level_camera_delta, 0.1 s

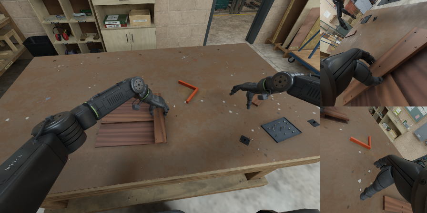R 367 485 458, 0 100 0, -46 0 89, 81, tips 13 -10 103, 18 89 104, 3 90 105, -11 90 102, -24 88 86. L -9 556 433, 0 100 0, -100 0 -6, 44, tips 13 -11 104, 19 -67 105, 5 -67 105, -8 -34 51, -17 -33 46. Base. Camera 587, 0 76 65, 100 0 0

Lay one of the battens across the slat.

R500500500t500500500 L506484501500500500485t503469491i499518497m500517495r500499498l500500499
